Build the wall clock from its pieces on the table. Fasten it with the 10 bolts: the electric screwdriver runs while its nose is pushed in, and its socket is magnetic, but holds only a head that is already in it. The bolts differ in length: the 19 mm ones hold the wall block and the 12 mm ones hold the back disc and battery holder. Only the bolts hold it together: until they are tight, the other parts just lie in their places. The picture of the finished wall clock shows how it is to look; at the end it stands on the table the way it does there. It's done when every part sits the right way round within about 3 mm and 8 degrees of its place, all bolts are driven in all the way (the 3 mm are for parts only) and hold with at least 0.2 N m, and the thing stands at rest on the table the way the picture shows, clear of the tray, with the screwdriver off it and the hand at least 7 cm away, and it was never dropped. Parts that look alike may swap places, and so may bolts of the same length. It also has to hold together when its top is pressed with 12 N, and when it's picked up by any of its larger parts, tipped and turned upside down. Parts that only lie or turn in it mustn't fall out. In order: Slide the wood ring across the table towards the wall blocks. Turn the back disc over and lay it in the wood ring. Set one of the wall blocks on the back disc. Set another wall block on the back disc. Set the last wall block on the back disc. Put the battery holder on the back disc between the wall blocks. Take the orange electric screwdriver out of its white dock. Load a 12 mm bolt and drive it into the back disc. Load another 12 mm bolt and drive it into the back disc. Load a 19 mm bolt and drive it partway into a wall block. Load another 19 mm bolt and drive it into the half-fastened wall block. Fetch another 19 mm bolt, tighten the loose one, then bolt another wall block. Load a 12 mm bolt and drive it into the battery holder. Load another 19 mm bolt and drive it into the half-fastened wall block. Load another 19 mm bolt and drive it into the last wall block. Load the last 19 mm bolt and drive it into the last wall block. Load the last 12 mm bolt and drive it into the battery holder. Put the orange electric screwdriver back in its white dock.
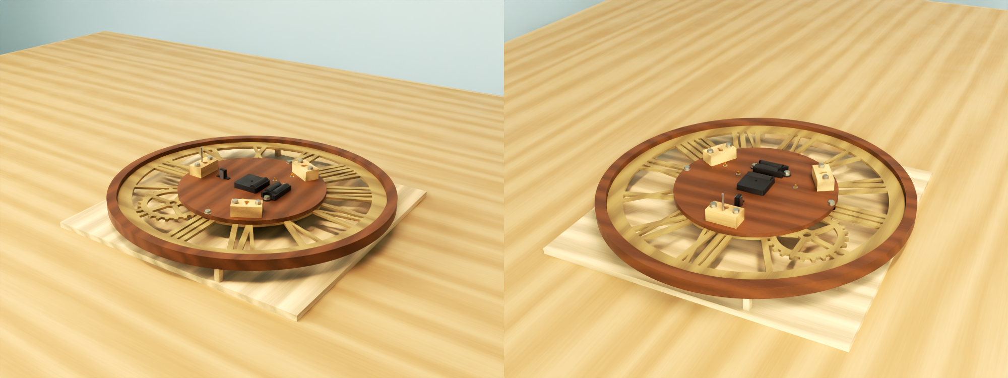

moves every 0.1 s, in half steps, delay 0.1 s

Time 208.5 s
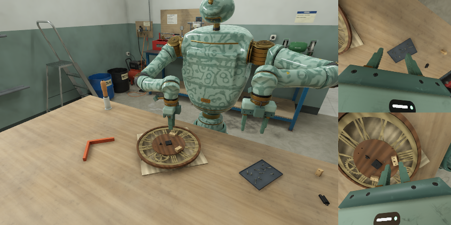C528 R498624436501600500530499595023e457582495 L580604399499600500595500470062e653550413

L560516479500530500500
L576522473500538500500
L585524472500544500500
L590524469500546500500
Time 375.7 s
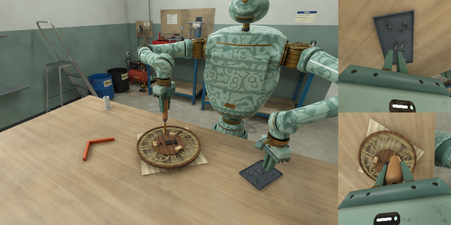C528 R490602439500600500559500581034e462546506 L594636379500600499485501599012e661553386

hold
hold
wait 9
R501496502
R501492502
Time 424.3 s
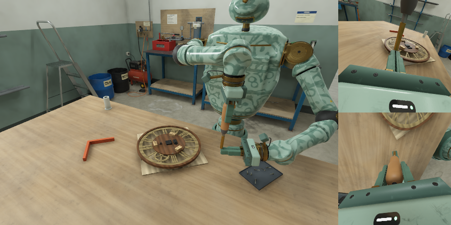C528 R548582387501600500512500599034e511537449 L548619387402510516516500599002e664598411

hold
hold
hold
hold
R501494502
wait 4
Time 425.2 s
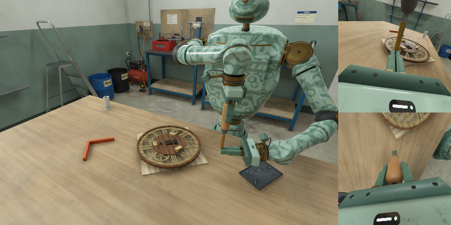C528 R548582387501600500512500599034e511537449 L547619387402510516516500599002e664598411

hold
hold
hold
R501494502
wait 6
R500494500
R500490500
R501486502
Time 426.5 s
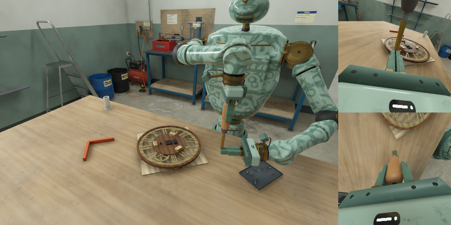C528 R548582387501600500512500599034e512537449 L547619387402510516516500599002e664598411

R501488502
hold
hold
hold
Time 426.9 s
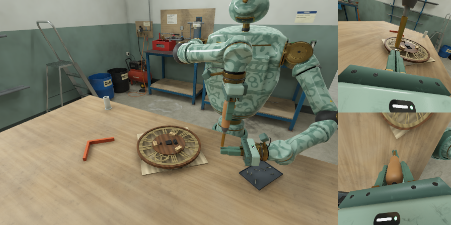C528 R548580387501600500512500599034e512536449 L547619387402510516516500599002e664598411

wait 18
R499500503
R498504501
R498508501
R498508501
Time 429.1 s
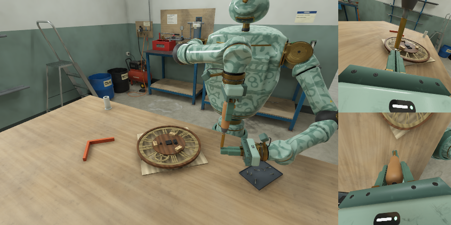C528 R547581387501600500512500599034e512537449 L547619387402510516516500599002e664598411

R498506501
R501504502
R501500502500528500500
R501498502500566500500
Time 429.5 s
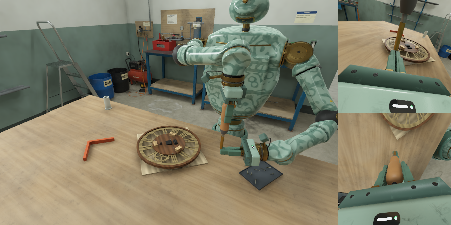C528 R547583387501600500514500599034e511537449 L548619387402510516516500599002e664598411

R501498502500586500500
R501498502500590500500
R500500500502592499500
R500498500502592499500e507470503
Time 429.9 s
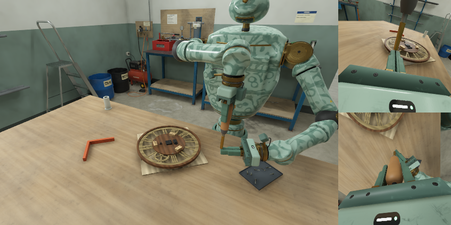C528 R547583387501600500576499564034e511532450 L548619387402510516516500599002e664598411

R502498503500592500500 L501496502500500500500
R504498502501592502500
R499500503502592499500
R498500501502592499500
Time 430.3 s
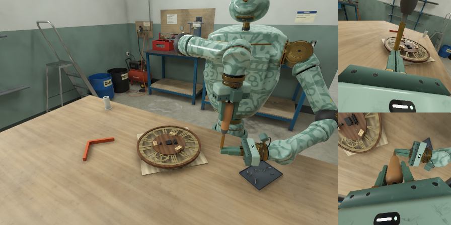C528 R547583387501600500600499500034e513526451 L548619387402510516516500599001e664598411

R498500504500592500500
R502498503501590502500
R501498504500536500500
R499500503500462500500
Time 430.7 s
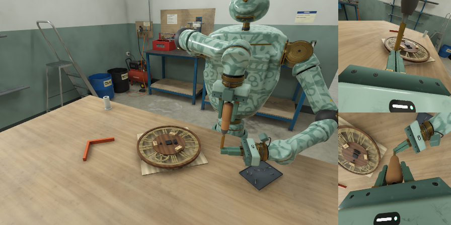C528 R547583388501600500586499449034e513522451 L548619387402510516516500599001e664597411

R498500501500420500500e493518497
R498500501500408500500
R500498500500408500500
R499496503497408499500
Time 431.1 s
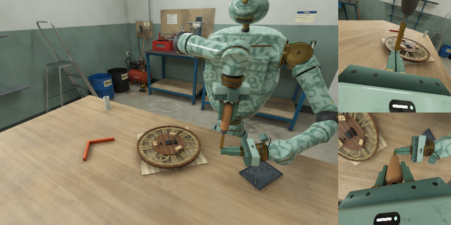C528 R547583387501600500600499503034e512525451 L548619387402510516516500599001e664598410

R500500500499408498500
R501500497500408500500
R501500502498408501500
R499498503497408499500
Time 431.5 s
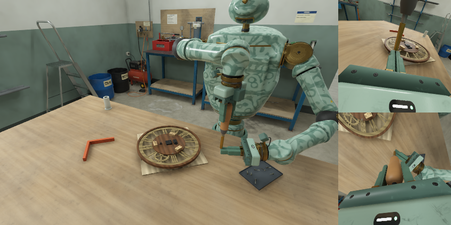C528 R547583387501600500575499566034e511531450 L548619387402510516516500599002e664598410

R500498500500408500500
R501500502498410501500
R503500501498436501500
R502498503498472501500
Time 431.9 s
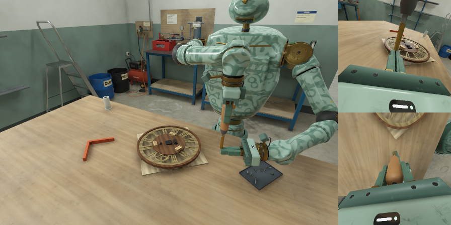C528 R547583387501600500518499598034e511537449 L548619387402510516516500599002e664598410

hold
hold
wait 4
R500496500
hold
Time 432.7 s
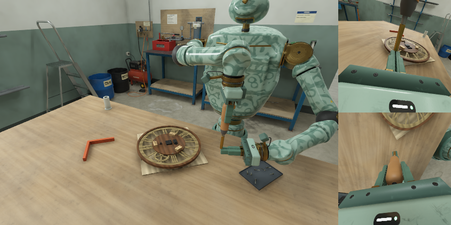C528 R547583387501600500512500599034e511538449 L548619387402510516516500599002e664598410

hold
hold
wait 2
L501500502499500498514
L499500503499500498506
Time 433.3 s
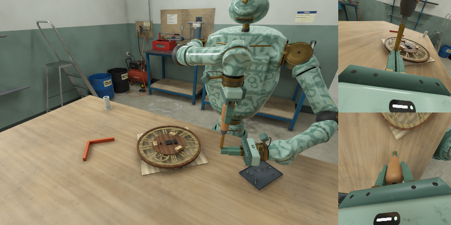C528 R547583387501600500512500599034e511538449 L548619387402510516516500599016e665598410

R501494502 L500498500
R501488502 L500498500
R501480502
R499472503
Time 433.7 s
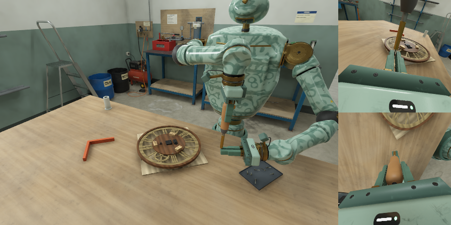C528 R547581387501600500512500599034e511536449 L548619387402511516516501599006e664598410

R499468503
R501474502
R500482500
hold
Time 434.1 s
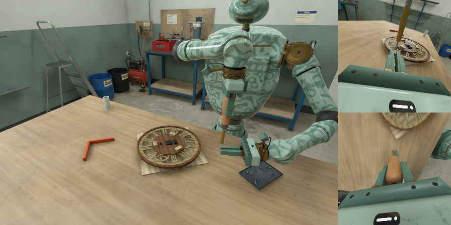C528 R547576387501600500512500599034e512534449 L548619387402511516516501599006e664598410

hold
R501498502
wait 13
R499496503 L503498501500500500506
R493494504 L510498501499500498500
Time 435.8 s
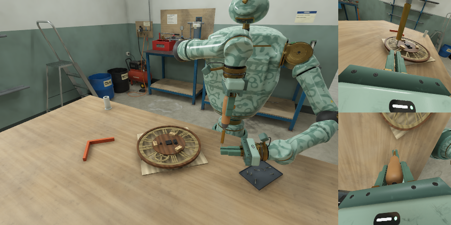C528 R547576387501600500512500599034e512533449 L548619387402511516516501599006e665598410

R482494509 L517500501499500491500
R465496519 L528504498498500482500
R445502529 L535508496497500471500
R428508536 L544514497498500458500
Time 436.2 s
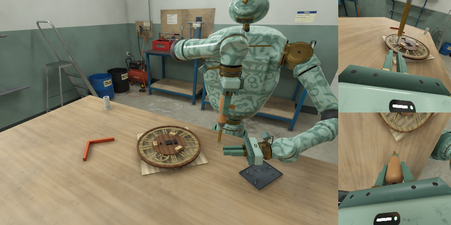C528 R543575389501600500512500599034e507533451 L551619386403517515516501599012e668594408

R417514541 L549520498497498449500
R411518543 L554524498495498446500
R407520545 L557524498496498443500
R406518546 L557522498497498442500
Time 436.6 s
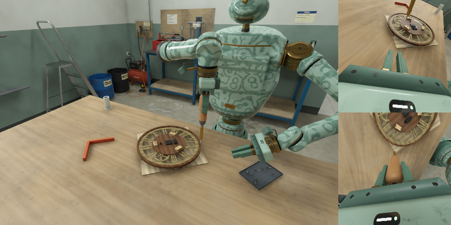C528 R523579398501600500512500599034e488537463 L563624386417554513514497599012e674568394

R405518544 L557520496494496441500
R407518545 L560518496493496440500
R408518547 L562518495493494440500e469450479
R408518547 L560516496492494441500
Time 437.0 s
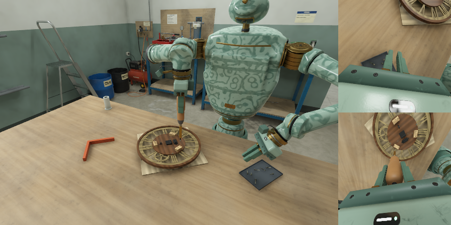C528 R505583406501600500512500599034e478541473 L574628385442581509510496599012e673559391

R410518546 L557516496493496442500
R417522541 L553518496494496444500
R430522535 L545518496494496451500
R448518527 L533518499494496463500
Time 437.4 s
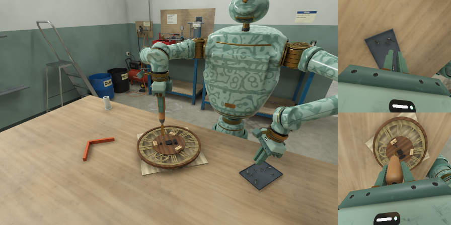C528 R486588416501600500511500599034e470545486 L586632384479598502504499600012e664551387

R467514519 L522516500497498473500
R487512509 L511512502
R497508502 L504508502498500494500
R502502499
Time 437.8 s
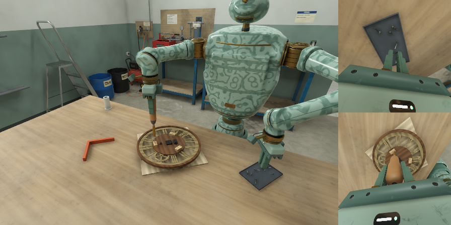C528 R478593420501600500512500599034e467548491 L591635383499600499502501600012e657550385

hold
hold
hold
hold
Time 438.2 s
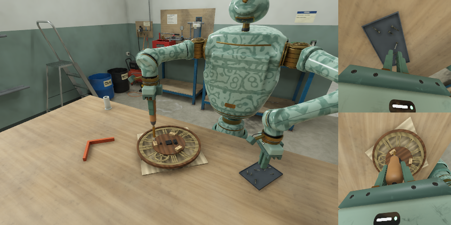C528 R478593420501600500512500599034e467548491 L591636383500600499502501600012e656550385

hold
hold
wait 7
R501498502
R501502502
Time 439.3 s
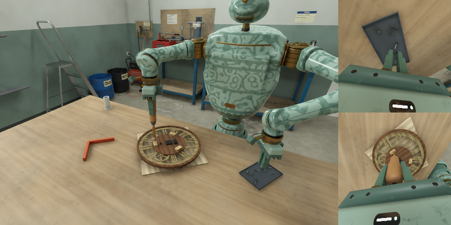C528 R478593420501600500512500599034e467548491 L591636383500600499502501600012e656550385

R501506502
R501506502
R503504501
R503504501
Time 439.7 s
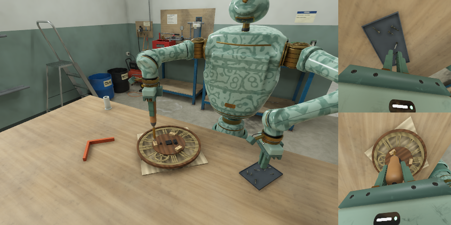C528 R478595420501600500512500599034e467549491 L591636383500600499502501600012e656550385

R503502501
R501502502
hold
hold
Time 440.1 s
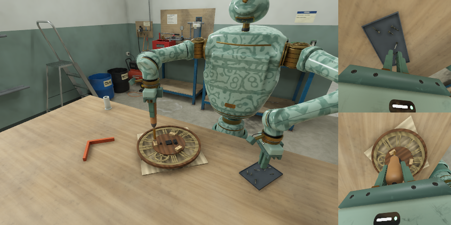C528 R478596420501600500512500599034e467550491 L591636383500600499502501600012e656550385

R501496502
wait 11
R501498502
hold
R500500500
R500502500
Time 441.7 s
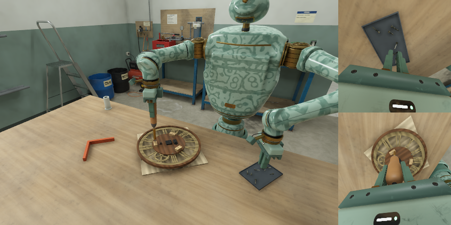C528 R478596420501600500512500599034e467550491 L591636383500600499502501600012e656550385

R500504500
hold
hold
hold
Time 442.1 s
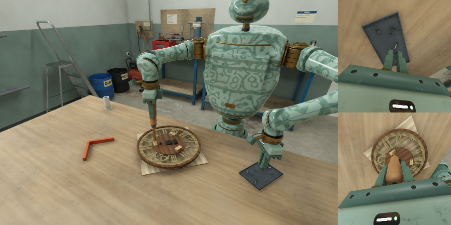C528 R478598420501600500512500599034e468551491 L591636383500600499502501600012e656550385

R501498502
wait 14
R501498502
R501500502
R500504500
R500506500
R501506502
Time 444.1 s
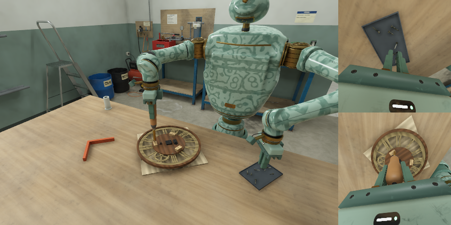C528 R478598420501600500512500599034e468551491 L591636383500600499502501600012e656550385

R501508502
R501510502
R501512502
hold
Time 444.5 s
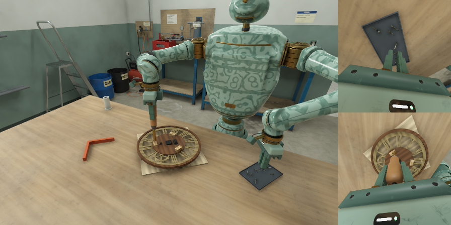C528 R478599420501600500512500599034e468552491 L591636383500600499502501600012e656550385

hold
hold
hold
hold
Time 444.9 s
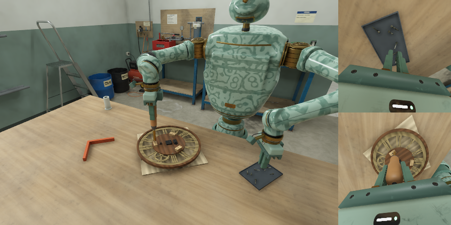C528 R478599420500600500512500599034e468552491 L591636383500600499502501600012e656550385

hold
hold
hold
hold
